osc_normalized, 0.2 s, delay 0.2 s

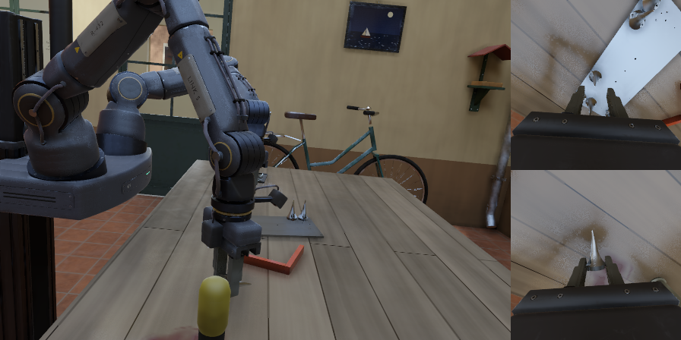R 461 -386 78, 0 0 -100, 62 -79 0, 32. L 458 118 102, -1 0 -100, 66 -75 0, 39. Base. Camera 509 -964 415, -3 97 -23, 99 5 9

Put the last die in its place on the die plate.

[0.006, 0.029, 0.011, 0.015, 0.008, 0.013, 0.99, -0.001, -0.002, 0.027, 0.001, 0.002, 0.056, 0.20, 0.000, 0.000, 0.000]
